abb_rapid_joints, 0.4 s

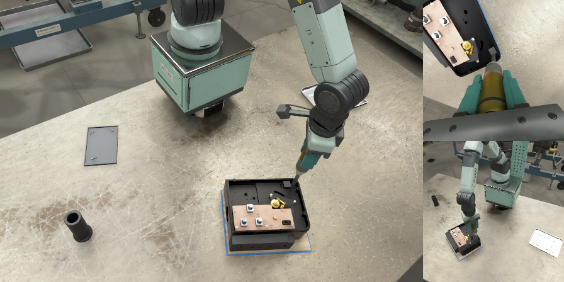R joints 10 35 14 106 -6 41 -39, 472 -14 217, 0 7 -100, -70 71 5, 33. Camera 662 -489 829, -46 40 -80, 57 82 8
MoveAbsJ [10.4,34.7,13.9,105.7,-6.0,40.9,-39.0], vmax, fine, tool0;
g_MoveTo 33.2;

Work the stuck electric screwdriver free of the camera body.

MoveAbsJ [11.4,35.1,14.5,106.0,-5.4,40.2,-39.8], vmax, fine, tool0;
g_MoveTo 23.4;
